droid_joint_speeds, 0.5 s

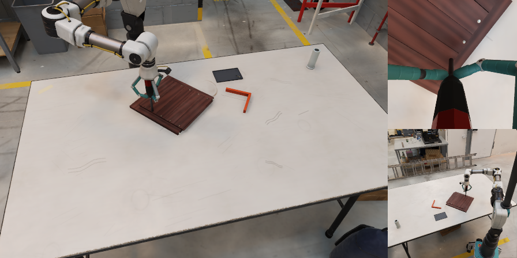R joints 71 97 -74 100 -90 83 -76, 380 -543 853, -2 -2 -100, -18 -98 3, 16, tips 0 -13 166, 11 2 166, -11 15 166. Torso joints 293. Base. Camera 903 -1390 1783, -23 61 -76, 93 36 1

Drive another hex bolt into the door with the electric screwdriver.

[0.00, 0.00, 0.00, 0.00, 0.00, 0.00, 0.00, 1.00, 0.000, 0.000, 0.000, 0.000, 0.000, 0.000, 0.000, 0.000, 0.000, 0.000, 0.000, 0.000, 0.000]
